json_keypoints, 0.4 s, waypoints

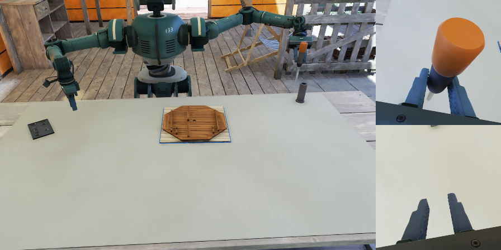R 399 -401 120, 0 0 -100, -87 -49 0, 30. L 249 715 258, 75 -12 -65, -16 -99 0, 29. Base. Camera 1610 95 793, -83 3 -55, 5 100 -1
{"right": {"points": [400.0, -401.8, 239.8, 421.0, -389.2, 119.8, 377.9, -413.6, 119.9]}, "left": {"points": [159.0, 729.3, 336.1, 244.9, 690.3, 257.8, 252.7, 739.1, 257.7]}, "base": [0.0, 0.0, 0.000]}

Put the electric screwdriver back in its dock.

{"right": {"points": [399.9, -401.9, 239.8, 421.0, -389.3, 119.7, 377.9, -413.7, 119.8]}, "left": {"points": [127.6, 785.5, 325.8, 223.5, 775.2, 253.6, 223.5, 795.5, 253.6]}}
